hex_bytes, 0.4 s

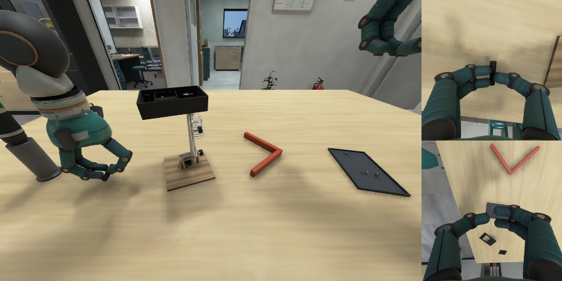R 255 16 229, 2 100 -1, 1 1 100, 6, tips 0 -12 129, 12 11 131, -12 11 131. L -231 241 215, 0 100 1, 98 0 17, 4, tips 0 12 130, 12 -9 131, -12 -9 131. Base. Head 0 35. Camera 273, 0 58 82, 100 0 0

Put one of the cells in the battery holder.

800800800800800800F388008008008008008008008008008128AA5167EF804E14FFF800800800800800800800800800800800800800800
